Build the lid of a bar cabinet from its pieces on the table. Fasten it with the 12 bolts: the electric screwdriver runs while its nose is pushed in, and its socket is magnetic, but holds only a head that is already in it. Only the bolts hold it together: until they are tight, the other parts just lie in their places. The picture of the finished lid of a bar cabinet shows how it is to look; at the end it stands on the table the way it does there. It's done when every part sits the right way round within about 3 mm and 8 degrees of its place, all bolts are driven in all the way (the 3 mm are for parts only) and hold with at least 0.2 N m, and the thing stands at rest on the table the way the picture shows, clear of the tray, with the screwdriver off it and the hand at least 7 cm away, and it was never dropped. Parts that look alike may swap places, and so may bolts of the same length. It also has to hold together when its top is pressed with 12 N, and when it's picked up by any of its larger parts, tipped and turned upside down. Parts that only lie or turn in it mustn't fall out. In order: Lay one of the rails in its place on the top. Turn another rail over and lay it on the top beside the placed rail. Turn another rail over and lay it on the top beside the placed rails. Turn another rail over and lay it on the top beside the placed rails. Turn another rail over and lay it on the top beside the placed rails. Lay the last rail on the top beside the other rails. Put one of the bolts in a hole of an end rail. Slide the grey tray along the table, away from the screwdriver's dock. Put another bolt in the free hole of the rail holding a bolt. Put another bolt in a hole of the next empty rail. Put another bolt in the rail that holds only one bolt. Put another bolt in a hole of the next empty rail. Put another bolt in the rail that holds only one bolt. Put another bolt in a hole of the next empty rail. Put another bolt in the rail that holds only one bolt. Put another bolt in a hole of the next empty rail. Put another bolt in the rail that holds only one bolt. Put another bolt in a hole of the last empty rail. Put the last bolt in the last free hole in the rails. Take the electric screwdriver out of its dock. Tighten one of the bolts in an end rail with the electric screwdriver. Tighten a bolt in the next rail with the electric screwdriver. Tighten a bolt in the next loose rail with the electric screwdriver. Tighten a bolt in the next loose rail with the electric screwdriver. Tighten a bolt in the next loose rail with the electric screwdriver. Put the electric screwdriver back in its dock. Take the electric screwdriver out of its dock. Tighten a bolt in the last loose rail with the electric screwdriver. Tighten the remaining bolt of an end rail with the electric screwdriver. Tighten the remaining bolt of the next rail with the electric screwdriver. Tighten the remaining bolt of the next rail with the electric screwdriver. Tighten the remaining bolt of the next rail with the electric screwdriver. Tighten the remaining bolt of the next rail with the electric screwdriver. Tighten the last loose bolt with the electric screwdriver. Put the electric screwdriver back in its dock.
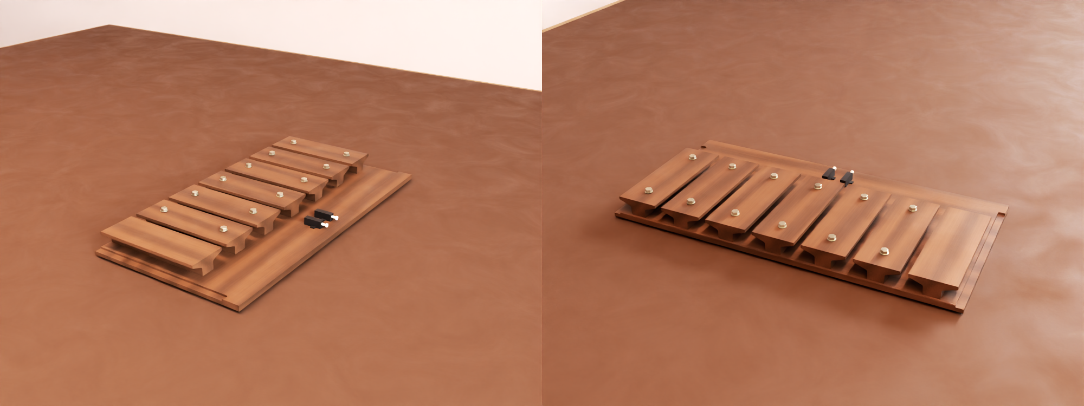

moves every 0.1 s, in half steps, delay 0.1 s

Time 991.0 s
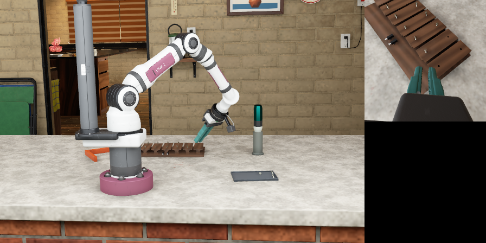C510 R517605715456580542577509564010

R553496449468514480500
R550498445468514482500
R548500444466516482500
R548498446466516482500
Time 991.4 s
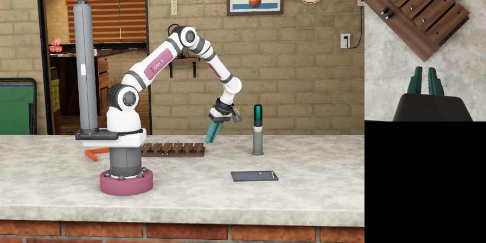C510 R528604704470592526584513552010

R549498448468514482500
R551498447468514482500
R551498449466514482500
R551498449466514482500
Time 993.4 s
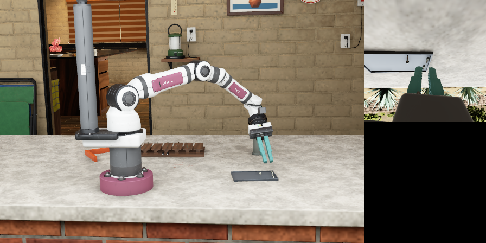C510 R574610651511571430599485500010

hold
hold
hold
hold
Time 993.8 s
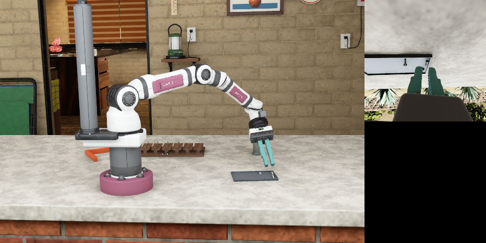C510 R575612650512570429599484501010

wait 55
R502500500
R504504497500502500500
R505510493500506500500
R504514489500506500500
R504514489500506500500
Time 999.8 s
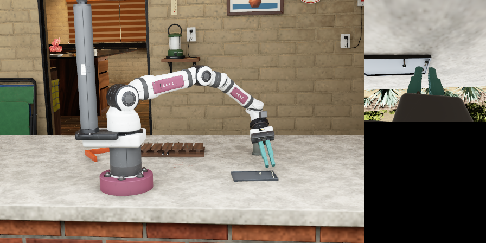C510 R576613649510570429599484498010

R504512491
R503510493500504500500
R503506495
R503506495
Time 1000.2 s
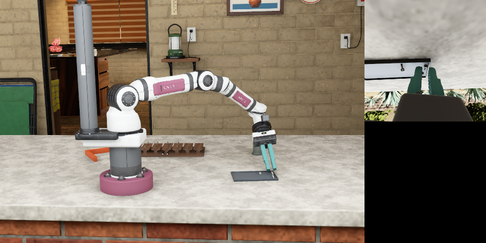C510 R576615647508570429599484495010

hold
R502502498
hold
hold
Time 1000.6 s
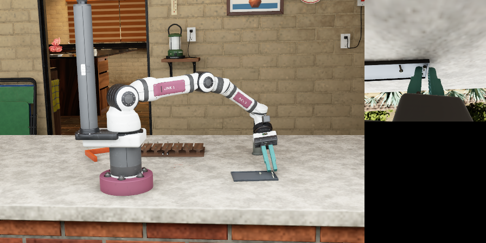C510 R577616647508569428599484495010

hold
R500500500500500500490
hold
hold
hold
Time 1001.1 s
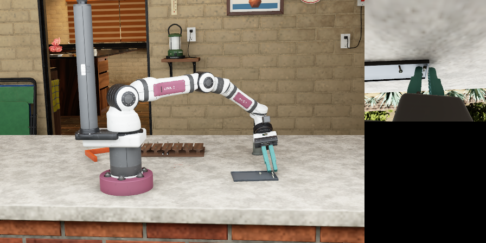C510 R577616646508570429599484495009

hold
hold
hold
hold
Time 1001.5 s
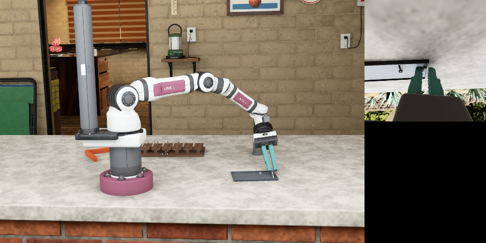C510 R577616647508569429599484495009

hold
hold
hold
hold
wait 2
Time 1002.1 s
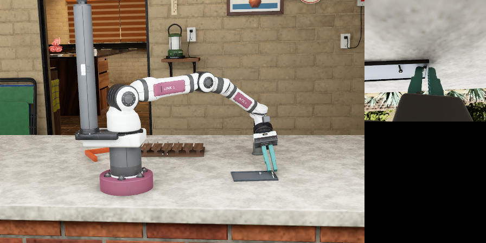C510 R577616647508569429599484495009

hold
hold
hold
hold
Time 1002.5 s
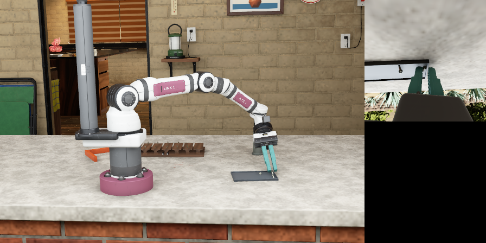C510 R577616647508569429599484495009

hold
hold
hold
hold
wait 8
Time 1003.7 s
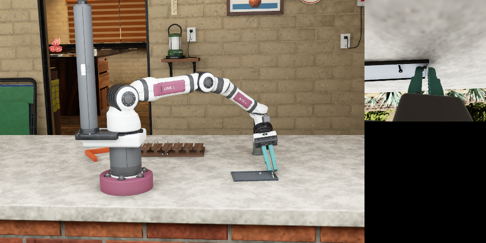C510 R577616647508569428599484495009

hold
hold
hold
hold
hold
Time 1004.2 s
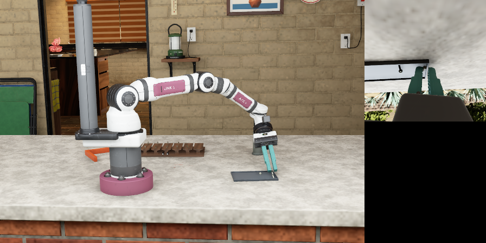C510 R577616647508569428599484495009

hold
hold
hold
hold
hold
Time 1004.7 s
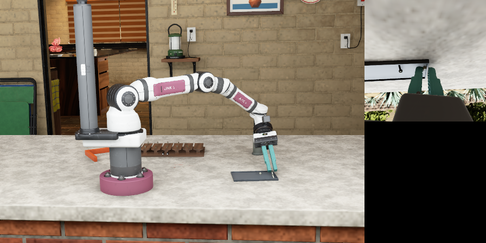C510 R577616647508569428599484495009

hold
hold
hold
hold
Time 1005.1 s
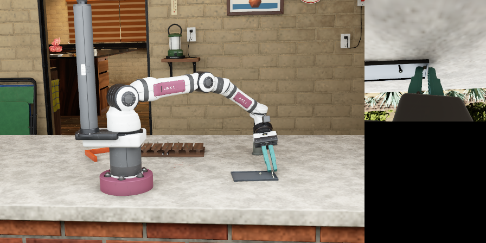C510 R577616647508570429599484495009

hold
hold
hold
hold
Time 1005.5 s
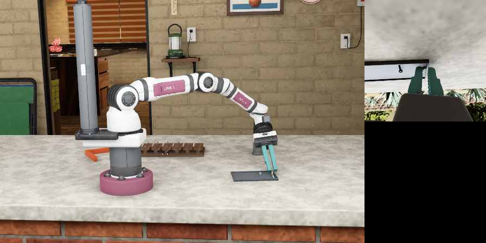C510 R577616647508570429599484495009

hold
hold
hold
hold
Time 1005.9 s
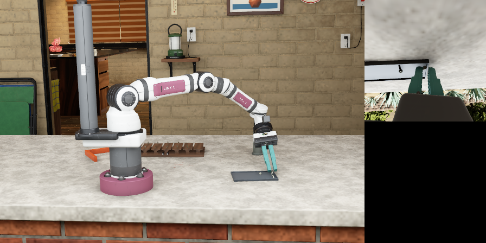C510 R576616647507569428599484495006

hold
hold
hold
hold
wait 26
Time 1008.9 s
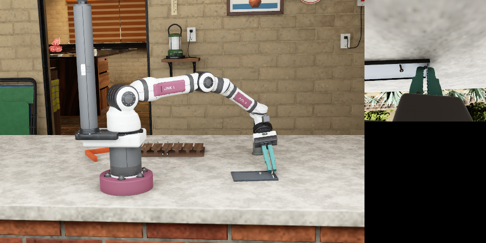C510 R576616647507569428599484495006

hold
hold
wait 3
R500492502502500498500
R499476504
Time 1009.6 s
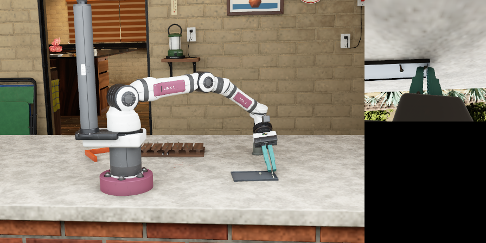C510 R576615647508570429598484495006

R487462519505502493500
R471456538509506484500
R456460554512508477500
R447470563515510475500
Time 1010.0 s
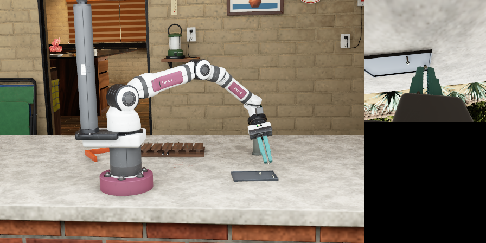C510 R571607654514572432596473491006

R444478570519512472500
R443480574521512473500
R446482576521512473500
R447486574523512473500
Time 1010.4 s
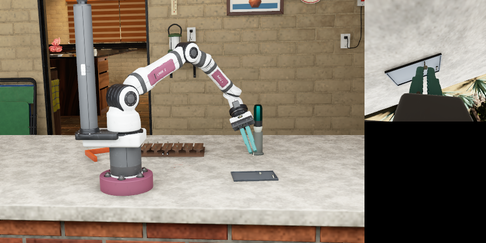C510 R560602669525577441587456479006

R445488572525512473500
R445486572526512475500
R445486572528512476500
R443490572530512476500
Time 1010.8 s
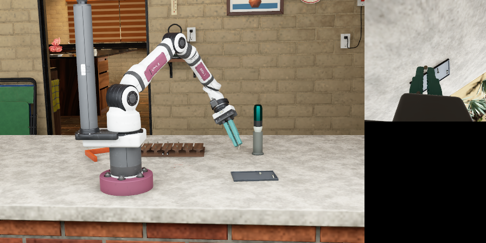C510 R548599684537580453575444464006

R443492574530510478500
R443494574531510480500
R444496576531512480500
R446500580533512481500
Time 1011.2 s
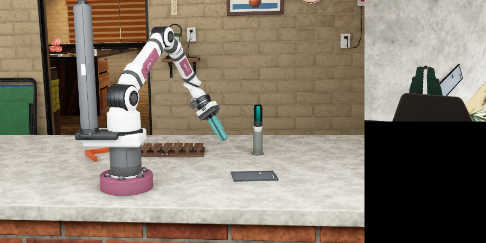C510 R536598699548581467561442446006

R447504582533510483500
R445504584533510483500
R441504583536510485500
R436504578536510487500
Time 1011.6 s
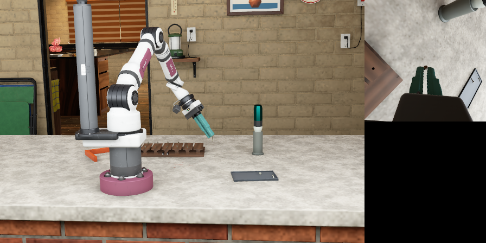C510 R525599716557580482549449429006

R437506576536510487500
R444508576537510489500
R444510576537508491500
R443512572535508491500
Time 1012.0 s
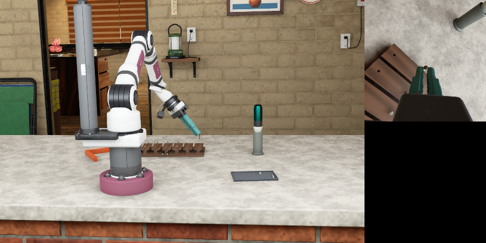C510 R512600732563577497539465415006

R451516561531508494500
R462524546524506497500
R478524531516502499500
R491524516
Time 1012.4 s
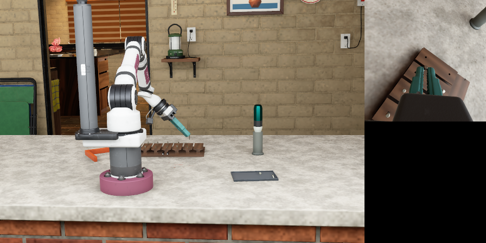C510 R504605741567574507534479408006

R499516506502500500500
hold
hold
hold
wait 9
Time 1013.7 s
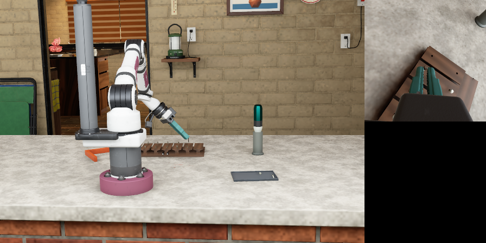C510 R504607742567574508533480408006

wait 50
R500502498502500500500
R500504498504500501500
R500504498505500503500
R500504500504500501500
R500504500502500500500
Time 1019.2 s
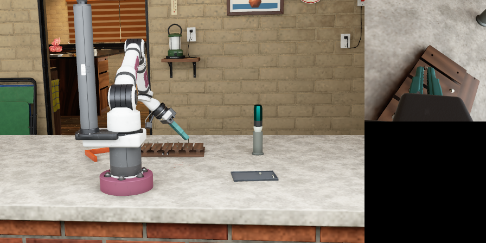C510 R504608742566575510534483407006

R500506502
R500506502
R500506500
R500508500
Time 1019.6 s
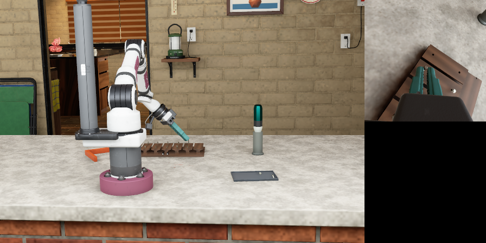C510 R504609742566574510534483407006

R500508498
R500508498
R500508500
hold
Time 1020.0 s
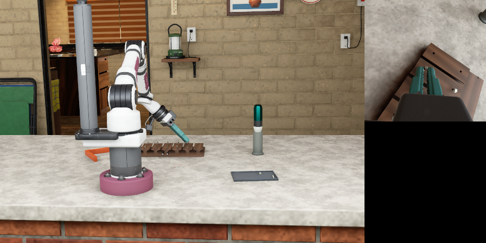C510 R504611742566574511534483407006

R500502500
hold
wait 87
R500500500500500500514
R500500500500500500505
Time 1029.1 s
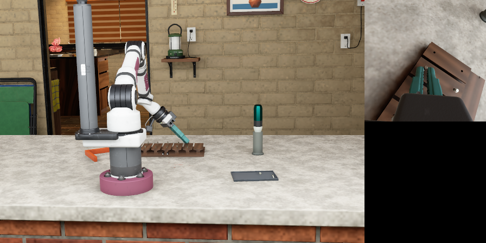C510 R504611742566574511534483407006

hold
hold
R500492500
R500478498
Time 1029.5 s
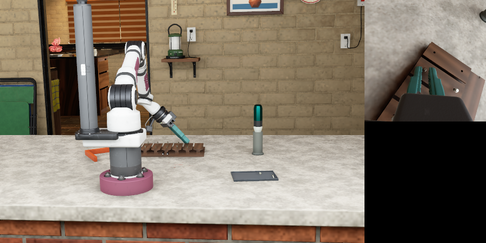C510 R504611742566574511534483407011

R508470488501506504500
R519474474502516510500
R527480462505524515500
R531486451505528517500
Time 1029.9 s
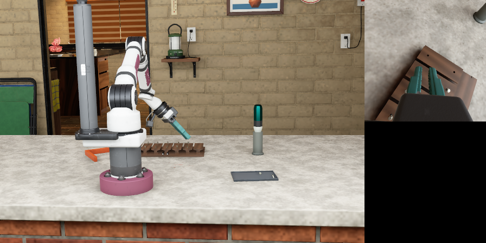C510 R506606738563577507528486405011

R532490447506530519500
R532492447506532519500
R532494447506532519500
R532496447508532519500
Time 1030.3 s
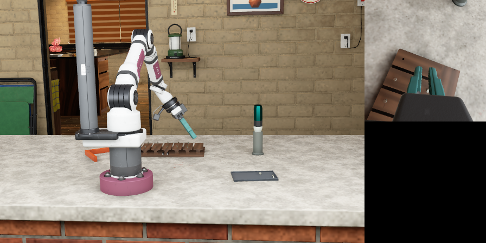C510 R512604728554584500510493401011

R530496445507532517500
R530496445507532517500
R534496444510532518500
R536498446509532517500
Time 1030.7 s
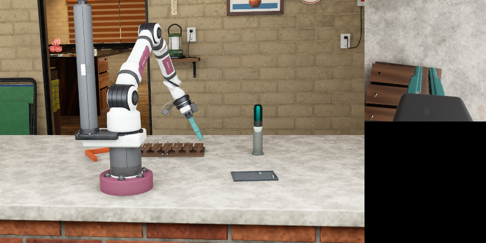C510 R518603715540592494485500401011

R536498446509532517500
R534498444509530517500
R532498445511530516500
R534498446511532516500
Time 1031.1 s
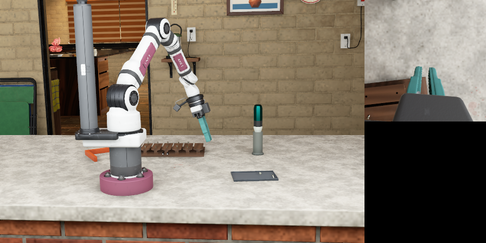C510 R525603704526596494463505407011

R534498446511532516500
R534500446513532514500
R534500446513532514500
R538500444513530514500
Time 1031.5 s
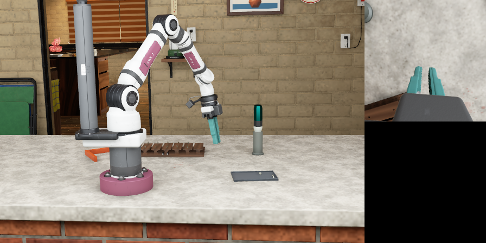C510 R532602693514599499441508419011

R537500442513530514500
R536500444513532514500
R532500447513532514500
R532502447515530513500
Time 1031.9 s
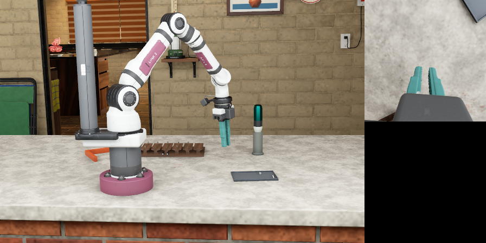C510 R539602681504600508424508436011

R534504446514530511500
R534504446514532511500
R534504444516532511500
R536504446516530509500
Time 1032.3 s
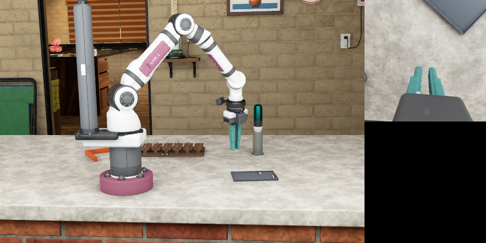C510 R545603670498598519411507456011

R535506448516530509500
R533508449516532509500
R532508447516532509500
R534510444516530509500
